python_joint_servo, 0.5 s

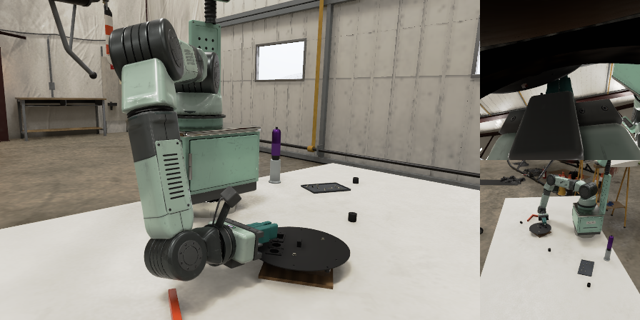R joints 48 83 13 86 37 85 17, 355 -98 826, -8 99 -10, -100 -8 0, 6. Camera 806 -572 1091, -74 65 -19, 66 75 2
arm.servo_j([0.830, 1.441, 0.226, 1.505, 0.647, 1.490, 0.296])
arm.gripper.move(0.006)

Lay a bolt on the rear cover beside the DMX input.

arm.servo_j([0.828, 1.461, 0.223, 1.483, 0.644, 1.494, 0.295])
arm.gripper.move(0.000)
